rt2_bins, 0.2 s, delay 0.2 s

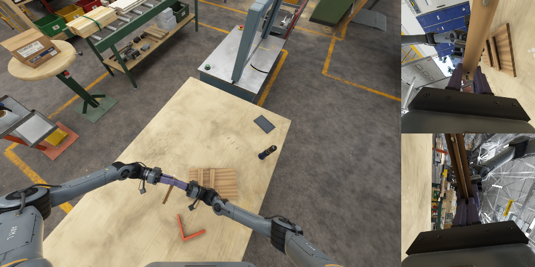R 300 135 163, 35 91 24, -46 -6 89, 6. L 307 152 168, -22 -96 -20, 46 8 -88, 28. Base. Head 0 64. Camera 222 0 930, 44 0 -90, 0 -100 0

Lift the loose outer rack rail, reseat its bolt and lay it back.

0 128 128 128 128 128 128 237 128 128 128 128 128 128 255 128 128 128 128 128
